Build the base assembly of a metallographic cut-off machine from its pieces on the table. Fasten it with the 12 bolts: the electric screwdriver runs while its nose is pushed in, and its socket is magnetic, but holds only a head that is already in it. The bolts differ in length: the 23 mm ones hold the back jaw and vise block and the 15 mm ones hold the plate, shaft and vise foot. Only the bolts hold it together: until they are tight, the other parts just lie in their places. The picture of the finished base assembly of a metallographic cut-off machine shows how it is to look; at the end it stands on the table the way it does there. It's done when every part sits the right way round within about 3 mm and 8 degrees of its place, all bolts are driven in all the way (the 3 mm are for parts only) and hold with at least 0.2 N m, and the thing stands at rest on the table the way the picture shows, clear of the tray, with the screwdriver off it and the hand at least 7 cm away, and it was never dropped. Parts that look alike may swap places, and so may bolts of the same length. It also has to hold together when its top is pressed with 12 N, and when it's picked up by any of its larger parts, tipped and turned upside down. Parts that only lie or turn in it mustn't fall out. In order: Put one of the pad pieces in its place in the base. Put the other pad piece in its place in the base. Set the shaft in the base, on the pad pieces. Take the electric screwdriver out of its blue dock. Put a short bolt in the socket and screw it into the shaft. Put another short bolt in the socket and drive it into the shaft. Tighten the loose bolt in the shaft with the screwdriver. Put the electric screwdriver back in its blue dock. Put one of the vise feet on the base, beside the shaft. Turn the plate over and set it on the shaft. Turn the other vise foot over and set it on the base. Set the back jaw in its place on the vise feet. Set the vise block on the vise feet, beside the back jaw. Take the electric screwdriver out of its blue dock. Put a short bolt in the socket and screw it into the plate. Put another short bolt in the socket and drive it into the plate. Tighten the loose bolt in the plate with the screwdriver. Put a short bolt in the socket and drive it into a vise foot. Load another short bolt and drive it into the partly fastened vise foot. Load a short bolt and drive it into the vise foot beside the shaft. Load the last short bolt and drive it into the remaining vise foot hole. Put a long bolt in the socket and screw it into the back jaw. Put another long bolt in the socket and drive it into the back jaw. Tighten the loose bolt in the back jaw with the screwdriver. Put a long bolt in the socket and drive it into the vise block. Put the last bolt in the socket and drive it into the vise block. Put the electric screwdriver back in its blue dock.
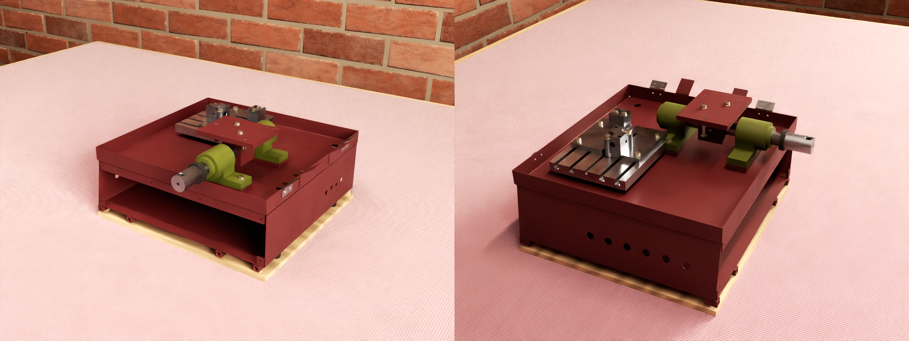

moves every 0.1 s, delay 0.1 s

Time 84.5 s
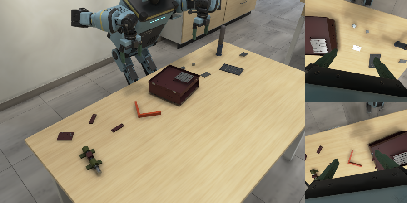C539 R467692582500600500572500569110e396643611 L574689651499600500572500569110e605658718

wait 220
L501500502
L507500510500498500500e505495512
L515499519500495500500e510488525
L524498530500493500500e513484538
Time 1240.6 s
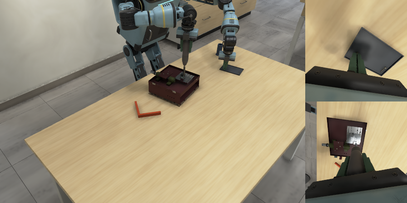C539 R544682587500600500596500473036e467634585 L627757660500600501597501475002e624655722

hold
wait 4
R499499500
hold
R500498499
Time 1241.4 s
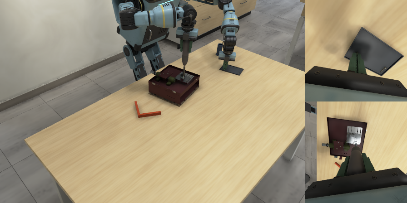C539 R544682587500600500596500473036e467635585 L627757660500600501597501475002e624655722

hold
R500498501
hold
hold
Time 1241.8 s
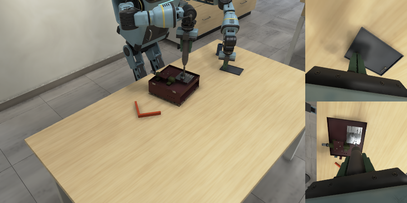C539 R544682587500600500596500473036e467635585 L627757660500600501597501475002e624655722

R500500500
hold
R500500500
hold
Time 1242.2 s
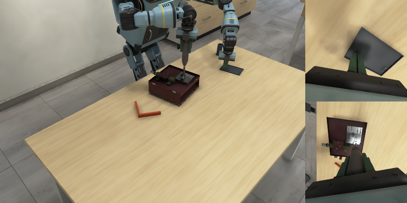C539 R544682586500600500596500473036e467635585 L627757660500600501597501475002e624655722

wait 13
R499500501
R499502501
R500504500
R500504500
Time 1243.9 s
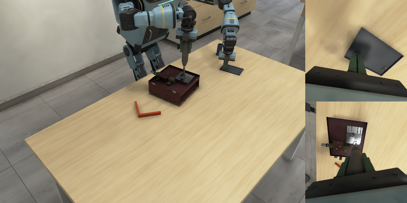C539 R543683587500600500596500473036e467635585 L627757660500600501597501475002e624655722

R501503500
R500502501
R500501501
R500500500
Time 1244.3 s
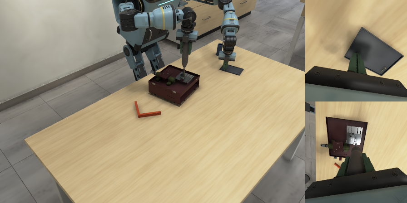C539 R544685587500600500596500473036e467636584 L627757660500600501597501475002e624655722

R500500500
R500500500
R499500500
R499500500
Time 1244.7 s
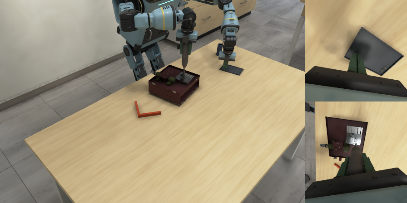C539 R544686587500600500596500473036e467636584 L627757660500600501597501475002e624655722

hold
hold
hold
hold
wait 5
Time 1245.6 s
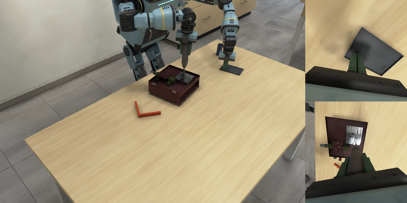C539 R543686587500600500596499473036e466637584 L627757660500600501597501475002e624655722

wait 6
R500500500
R500501501
R500502500
R501503500
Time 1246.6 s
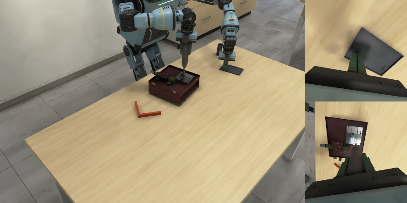C539 R543686587500600499596499473036e466637584 L627757660500600501597501475002e624655722

R500503499
hold
hold
R500503500
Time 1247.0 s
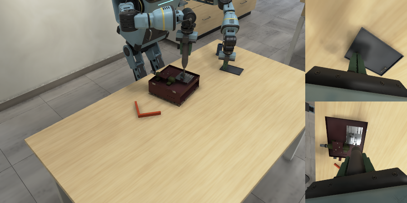C539 R544686587500600500596500473036e467637584 L626757660500600501597501475002e624655722

hold
hold
hold
hold
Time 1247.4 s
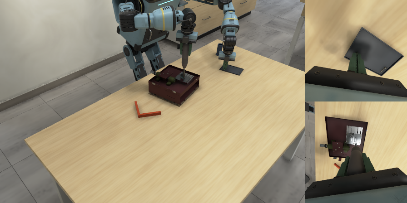C539 R544686587500600500596500473036e467637584 L626757660500600501597501475002e624655722

R500502499
hold
hold
R500503500
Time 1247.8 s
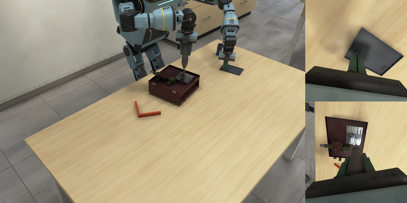C539 R544686587500600500596500473036e467637584 L626757660500600501597501475002e624655722

hold
hold
hold
hold
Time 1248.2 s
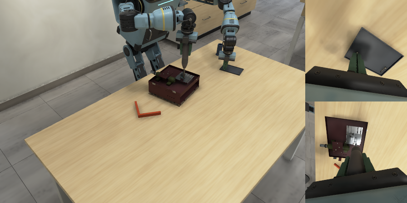C539 R544687587500600500596500473036e467637584 L626757660500600501597501475002e624655722

R499503499
hold
hold
hold
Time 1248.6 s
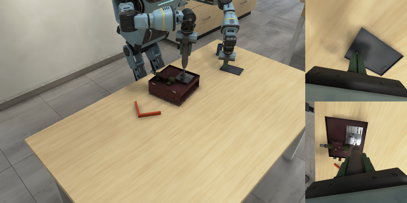C539 R543687587500600500596500473036e466637584 L627757660500600501597501475002e624655722

hold
R500503500
hold
hold
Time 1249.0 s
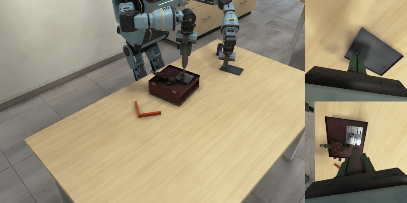C539 R543687587500600500596500473036e466637584 L626757660500600501597501475002e624655722

hold
hold
hold
hold
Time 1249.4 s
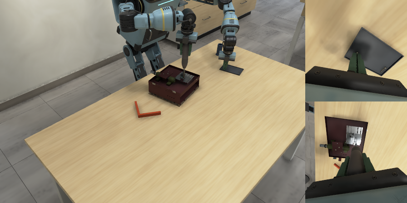C539 R544687587500600500596500473036e467637584 L627757660500600501597501475002e624655722

hold
hold
hold
hold
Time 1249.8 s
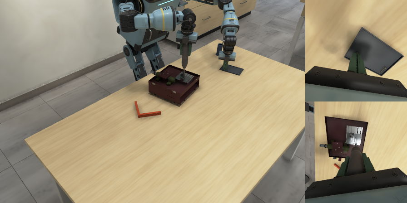C539 R544687587500600500596500473036e467637584 L627757660500600501597501475002e624655722

hold
hold
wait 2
L500499500
L500490500499501500500
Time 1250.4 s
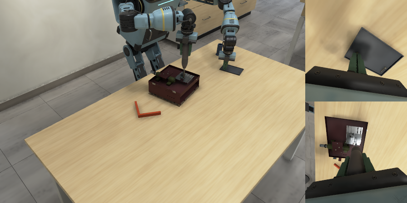C539 R544687587500600500596500473036e467637584 L626757660500600501597501475002e624655722

L498479499498504501500
L492471496495515504500e504482512
L486469492492527507500
R500502500 L483476490487535508500
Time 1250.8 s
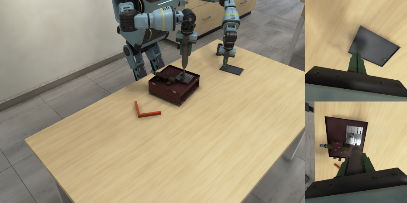C539 R543687587500600500596500473036e466637584 L624747659496600495592502460002e625650725

L481489492485538508500
L480492491483539506500
L479490489481539504500
L479490490479537503500
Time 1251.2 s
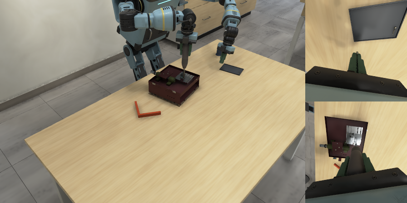C539 R544687587500600500596500473036e466636585 L616741655478595480555495417002e628651734

L479490490477536501500
R500502500 L480491490475535498500
R500502499 L480491490473534496500
R500503499 L480490490471532495500
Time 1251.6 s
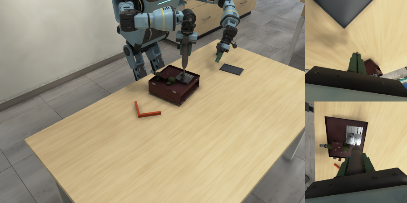C539 R544687587500600500596500473036e467636585 L607736650463585463506462408002e629659741

L479489490470531494500
L480490491470529493500
L480490492469529492500
R501503500 L481489492468528491500
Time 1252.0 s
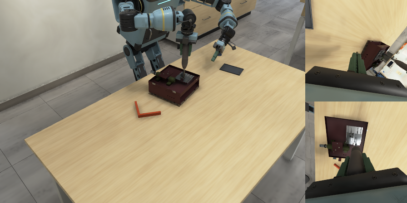C539 R544687587500600500596500473036e467637585 L598731646450569448464429440002e628668748

L480488491467527490500
R500503500 L480488491465524489500
L481488491464521489500
L482488491463518488500
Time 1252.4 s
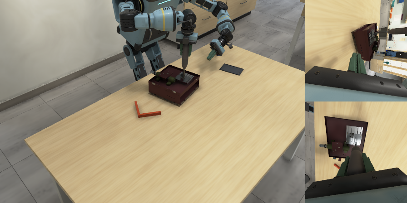C539 R544688587500600500596500473036e467637585 L589726643438549439439421498002e624680751

R500502500 L482488491462516486500
L482489492461514485500
L482489492461512485500
L483490492462509486500e479530498
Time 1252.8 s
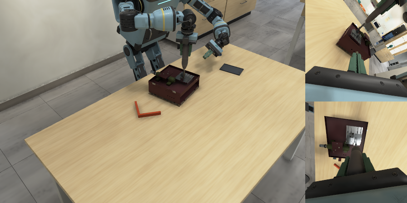C539 R544688587500600500596500473036e467637585 L582721639431526432431450552002e617694753

R499503500 L484490493464506486500
L488491494471503489500
L491493496479502492500
L495497498489501496500
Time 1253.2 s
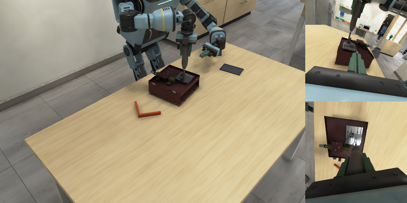C539 R543688587500600499596500473036e466637584 L576716636429506430430493571002e608706752

hold
hold
L500501499500500500500
hold
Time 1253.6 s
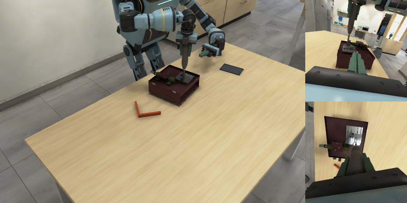C539 R544688587500600500596500473036e466637584 L575716636428503430430499572002e605708751

L500500500
hold
hold
hold
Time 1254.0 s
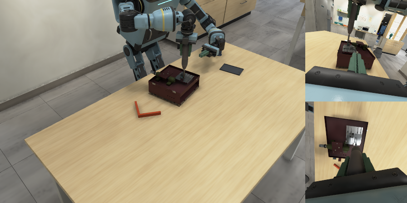C539 R544688587500600499596500473036e466637584 L575716636428503430430499572002e605708751

hold
hold
hold
hold
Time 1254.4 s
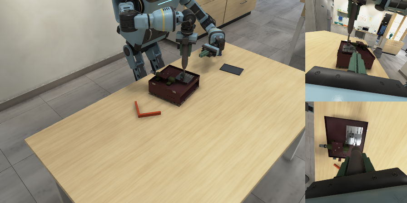C539 R544688587500600500596500473036e466637584 L575716636428503430430499572002e605708751

hold
hold
hold
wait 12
R499499500
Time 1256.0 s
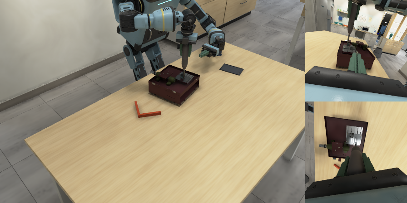C539 R544688587500600500596500473036e466637584 L575716636428503430430499572002e605708751

R499492501
R497487502
R495485503
R494490504
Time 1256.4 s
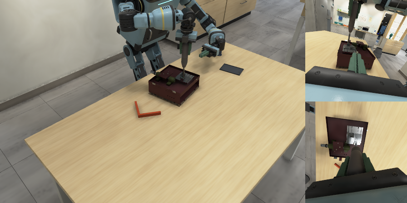C539 R543685587500600500596500473036e466636584 L575716636428503430430499572002e605708751

R496497503
R499500501
R500502500
R500501500
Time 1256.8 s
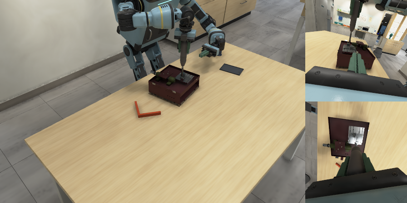C539 R541684588500600500596500473036e464636584 L575716636428503430430499572002e605708751

hold
hold
hold
hold
R500499500
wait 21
R500500500
R500501501
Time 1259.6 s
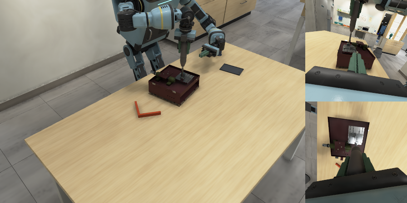C539 R541685588500600500596500473036e464636584 L575716636428503430430499572002e605708751

R500501501
R500501501
R500502501
R500502501
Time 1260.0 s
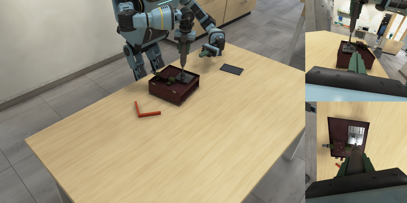C539 R541686588500600500596500473036e464636584 L575716636428503430430499572002e605708751

R500502500
R500503500
hold
R500503500
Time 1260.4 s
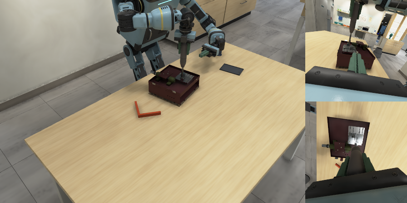C539 R541686588500600500596500473036e465637584 L575716636428503430430499572002e605708751

hold
hold
hold
hold
